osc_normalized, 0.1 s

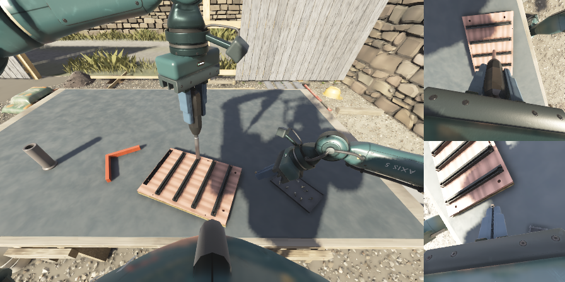R 410 -155 76, 15 60 -78, 83 -51 -24, 2. L 406 38 311, -1 0 -100, -78 63 1, 30. Base. Head 0 43. Camera 112 0 502, 73 0 -68, 0 -100 0

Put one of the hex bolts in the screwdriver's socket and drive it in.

[-0.003, 0.112, 0.027, 0.123, -0.077, 0.110, 1.00, -0.004, -0.032, 0.000, 0.000, 0.000, 0.000, 1.00, 0.000, 0.000, 0.000, 0.000, 0.000]
